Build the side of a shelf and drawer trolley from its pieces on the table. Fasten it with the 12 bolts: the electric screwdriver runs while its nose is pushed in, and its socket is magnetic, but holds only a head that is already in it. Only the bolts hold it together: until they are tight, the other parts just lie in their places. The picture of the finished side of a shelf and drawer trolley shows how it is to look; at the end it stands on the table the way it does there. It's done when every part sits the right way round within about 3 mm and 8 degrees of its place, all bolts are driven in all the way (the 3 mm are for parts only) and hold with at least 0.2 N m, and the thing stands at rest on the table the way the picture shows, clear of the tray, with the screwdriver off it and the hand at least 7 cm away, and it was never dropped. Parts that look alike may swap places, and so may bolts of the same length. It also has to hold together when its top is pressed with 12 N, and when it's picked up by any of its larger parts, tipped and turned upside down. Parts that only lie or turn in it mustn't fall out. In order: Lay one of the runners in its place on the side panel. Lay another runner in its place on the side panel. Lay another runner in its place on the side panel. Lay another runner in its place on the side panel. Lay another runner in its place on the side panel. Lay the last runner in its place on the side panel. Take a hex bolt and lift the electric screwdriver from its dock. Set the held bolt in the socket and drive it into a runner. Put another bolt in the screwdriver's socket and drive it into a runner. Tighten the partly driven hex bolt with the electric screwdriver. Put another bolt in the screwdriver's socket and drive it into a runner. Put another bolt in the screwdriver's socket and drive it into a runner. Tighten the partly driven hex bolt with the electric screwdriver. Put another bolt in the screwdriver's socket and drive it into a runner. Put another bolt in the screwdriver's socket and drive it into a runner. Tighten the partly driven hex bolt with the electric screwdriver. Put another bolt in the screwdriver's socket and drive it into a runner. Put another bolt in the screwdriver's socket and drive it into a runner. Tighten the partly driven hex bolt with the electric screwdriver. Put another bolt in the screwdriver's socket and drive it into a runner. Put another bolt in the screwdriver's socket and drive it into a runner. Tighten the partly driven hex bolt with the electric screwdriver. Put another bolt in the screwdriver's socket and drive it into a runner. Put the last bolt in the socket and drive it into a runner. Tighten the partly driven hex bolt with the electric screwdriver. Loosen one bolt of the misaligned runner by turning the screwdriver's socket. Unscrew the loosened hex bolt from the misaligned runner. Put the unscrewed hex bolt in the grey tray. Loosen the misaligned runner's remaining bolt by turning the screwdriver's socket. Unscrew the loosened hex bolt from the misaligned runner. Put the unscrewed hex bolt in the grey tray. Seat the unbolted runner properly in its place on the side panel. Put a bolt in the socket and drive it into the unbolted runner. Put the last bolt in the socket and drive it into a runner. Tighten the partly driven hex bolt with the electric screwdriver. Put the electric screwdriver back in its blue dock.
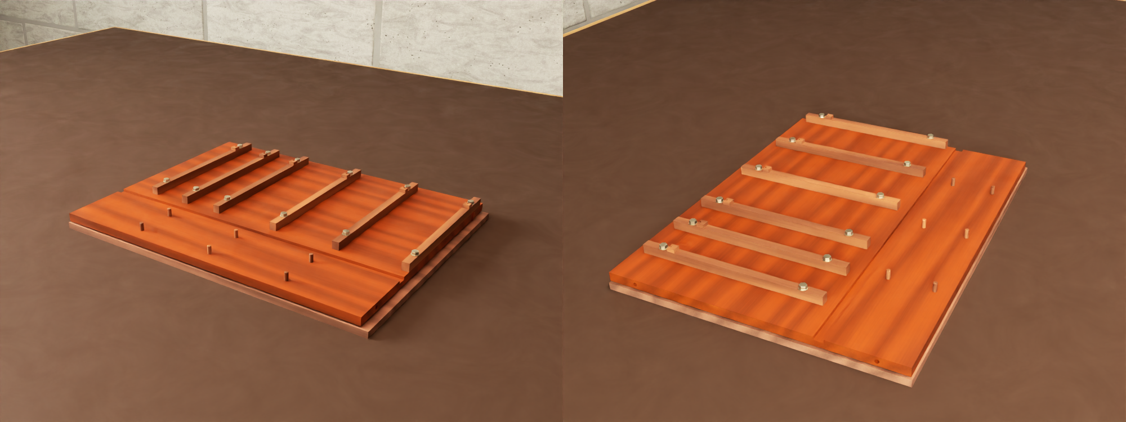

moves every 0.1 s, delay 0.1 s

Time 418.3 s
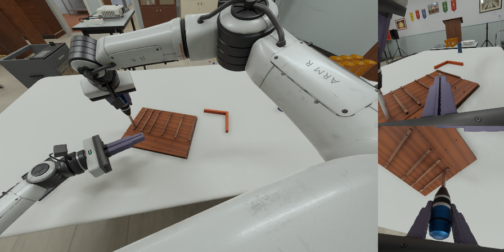C550 R433591348476586546412500453037e522520313 L455602316580512559560499420001e383583206 E480550

hold
hold
hold
hold
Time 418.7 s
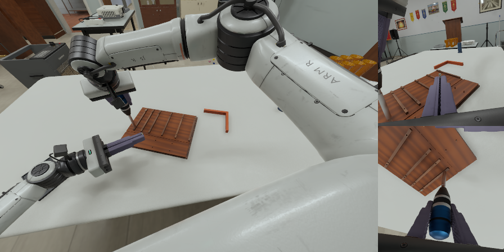C550 R433591348476586546412500453037e522520313 L455602316580512559560499420001e383583206 E480550

hold
hold
hold
hold
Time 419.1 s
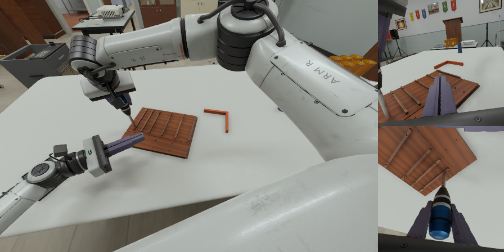C550 R433591348476586546412500453037e522520313 L455602316580512559560499420001e383583206 E480550

hold
hold
hold
hold
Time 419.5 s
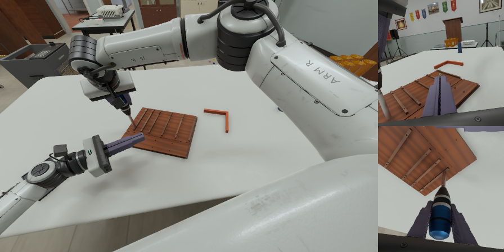C550 R433591348476586546412500453037e522520313 L455602316580512559560500420001e383583206 E480550

hold
hold
hold
hold
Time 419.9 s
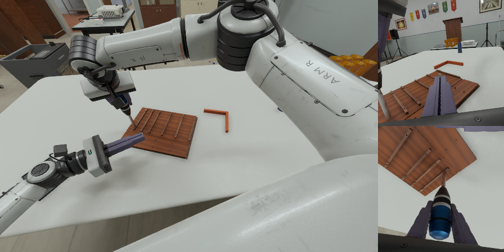C550 R433591348476586546412500453037e522520313 L455602316580512559560500420001e383583206 E480550

hold
hold
hold
hold
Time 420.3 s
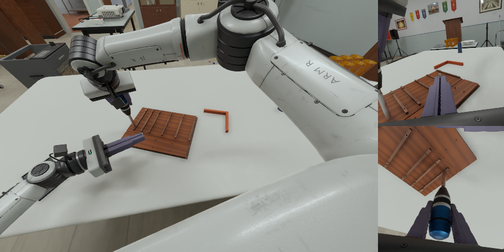C550 R433591348476586546412500453037e522520313 L455602316580512559560499420001e383583206 E480550

hold
hold
R500502500
R500504500
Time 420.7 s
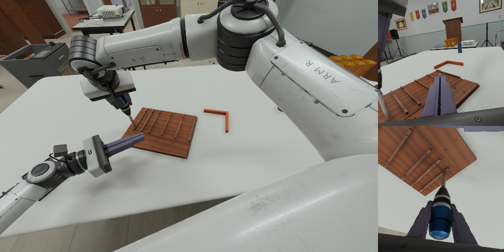C550 R433591348476586546412500453037e522520313 L455602316580512559560500420001e383583206 E480550

R500506500
R499506500
R499506500
hold
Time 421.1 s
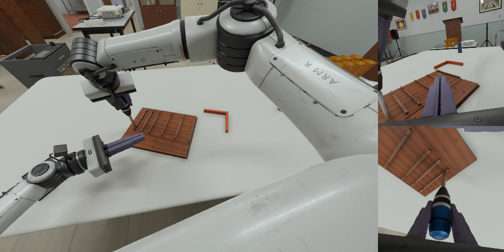C550 R433592348476585546412500453037e521521313 L455602316580512559560500420001e383583206 E480550

hold
hold
hold
hold
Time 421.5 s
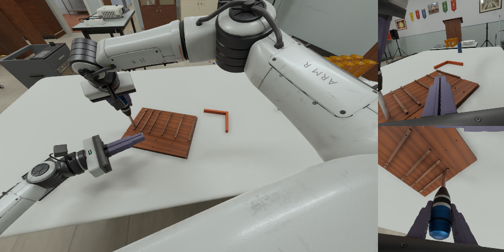C550 R433592348476586546412500453037e521521313 L455602316580512559560500420001e383583206 E480550

hold
hold
hold
hold
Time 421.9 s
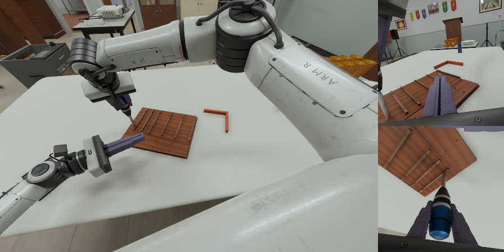C550 R433592348476586546412500453037e521521313 L455602316580512559560500420001e383583206 E480550

hold
hold
R500504500
hold
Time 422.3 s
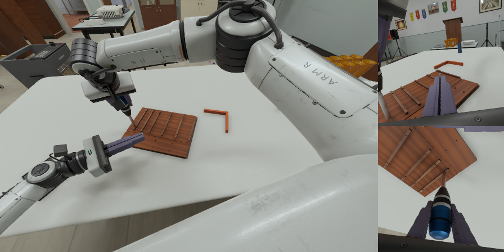C550 R433592348476586546412500453037e521521313 L455602316580512559560500420001e383583206 E480550

hold
hold
hold
hold
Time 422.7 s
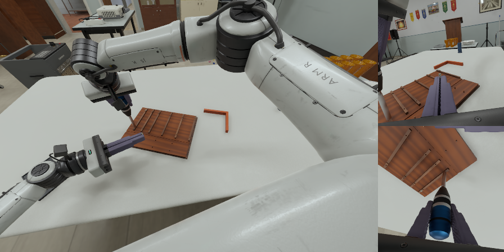C550 R433592348475585546412500452037e521521313 L455602316580512559560500420001e383583206 E480550

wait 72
R501503499501500501500
R503500496504500503500
R506498493508500506500
R508500491510500508500
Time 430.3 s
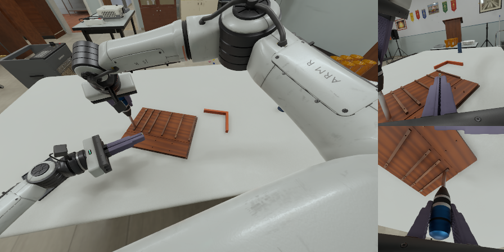C550 R434592347474583548412500453037e523520314 L455602316580512559560500420001e383583206 E480550

R509501490511500509500
R509502490512500510500
R509502490511500509500
R507501491509500507500
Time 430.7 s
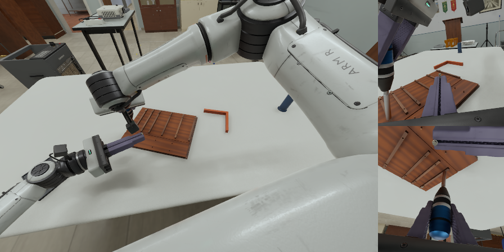C550 R438592343462569561412495452037e530516316 L455602316580512559560500420001e383583206 E480550

R505499493507500506500
R502492497
R500483500
R500472499
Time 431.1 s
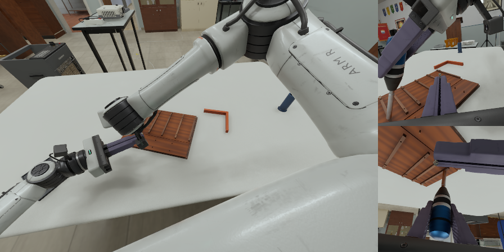C550 R440591339457559568413493451037e531516316 L455602316580512559560499420001e383583205 E480550

R502465497499501500500
R507460493496504497500
R512461487493507495500
R517470482490510494500
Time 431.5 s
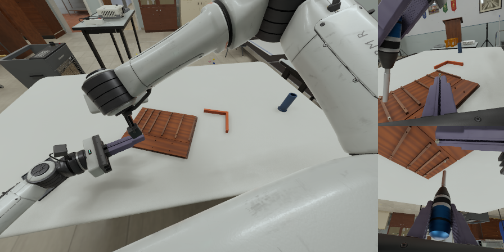C550 R442577338460563567412493454037e535507314 L455602316580512559560499420001e383583205 E480550

R520480479488511493500
R520484478487511492500
R518485478488511493500
R516487480489510493500
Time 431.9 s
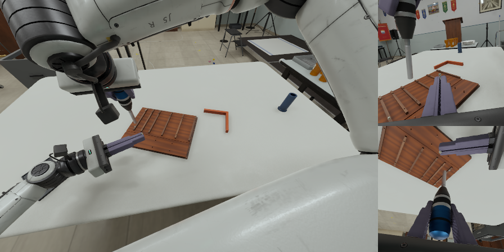C550 R450566329478577559405496469037e535500310 L455602316580512559560499420001e383583206 E480550

R514494484491508494500
R509505490495505497500
R504511495498502499500
R502508499
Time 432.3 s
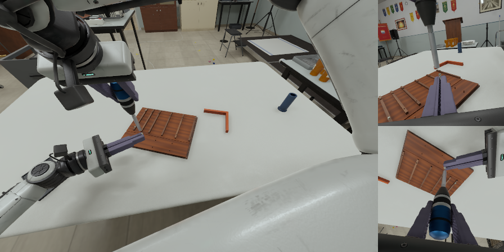C550 R456564322491586551402501481037e533499309 L455602316580512559560499420001e383583206 E480550

L500499500
hold
hold
hold
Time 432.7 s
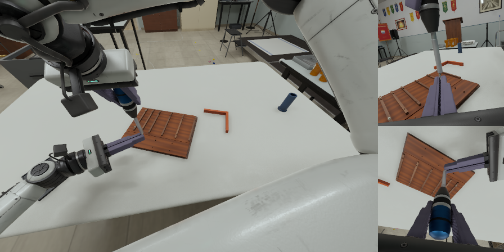C550 R457566321491586550402501481037e533499309 L455602316580512559560500420001e383583206 E480550

hold
R500499499
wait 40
R500499500
R499500501
R499501501
R499501500500499500500
R499501500500497500500
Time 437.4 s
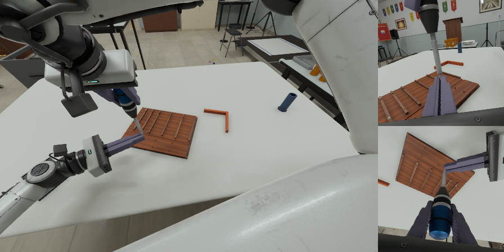C550 R456566322491586550402501481037e532500309 L455602316580512559560499420001e383583206 E480550

R499501499500495500500
R499501499500493500500
R499500499500488501500
R499500499500483501500
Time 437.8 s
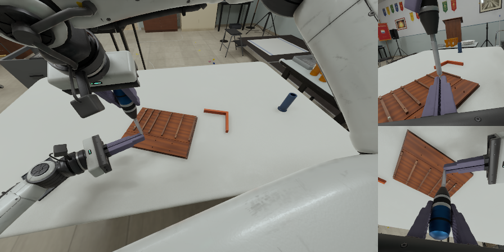C550 R456567322488586549404501474037e534500310 L455602316580512559560499420001e383583206 E480550

R498500499500482500500
R497500499500482500500
R497500498500481500500
R498499498500481500500
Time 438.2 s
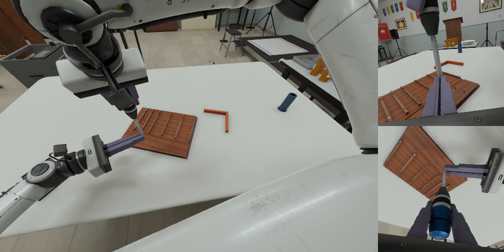C550 R455567322474586544414500449037e542503314 L455602316579512560560499420002e383583206 E480550

R498499498499482500500
R498499498499482501500
R498499498500481501500
R498499498500481501500
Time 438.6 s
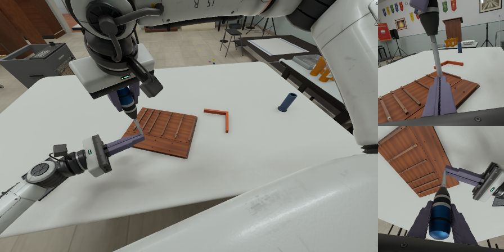C550 R454567321462586534432499426037e550507318 L455602316579512559560499420001e383583206 E480550

R498499498500482500500
R499499497500482500500
R499499497500481501500
R499499497500481501500
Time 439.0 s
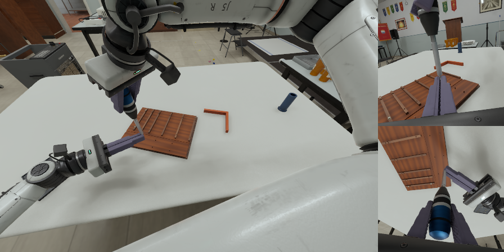C550 R453567321454586522456499410037e556512320 L455602316579512560560499420001e383583206 E480550

R499499497500482501500
R499499497500482501500
R499499498499484500500
R500500499500489500500
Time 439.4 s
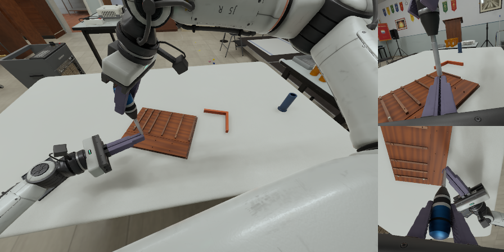C550 R453567320449586507483499401037e560518322 L455602316579512560560499420001e383583206 E480550

R500500499500499501500e502497499
R500499501500509500500
R500498501500509500500
R500499500
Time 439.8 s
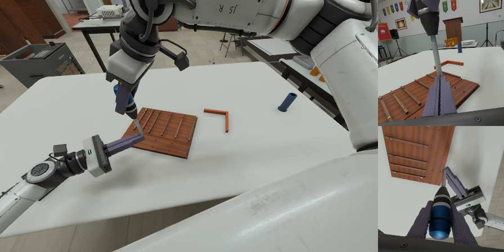C550 R452567320449586505486498401037e560517322 L455602316579512560560499420001e383583206 E480550

hold
hold
hold
hold
hold
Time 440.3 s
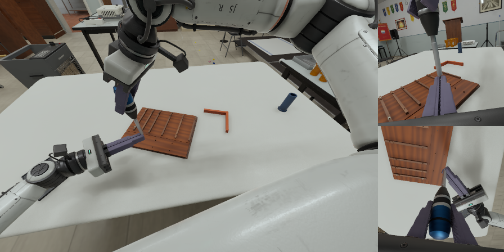C550 R453567320449586507483498401037e560517322 L455602316579512560560499420001e383583206 E480550

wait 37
L500501500500500500514
L500501500500500500511
hold
hold
hold
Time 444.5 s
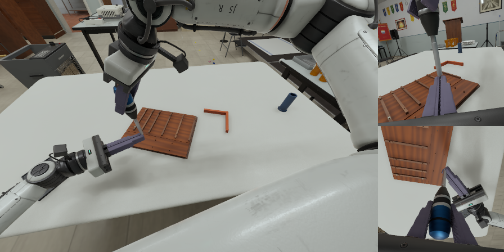C550 R453568320449586507483498401037e560517322 L455602316579512560560499420001e383583205 E480550

hold
R503499503500501500500 L497499497
R508498510500502500500 L490498492501501501500
R507500521501505499500 L483497489502501504500
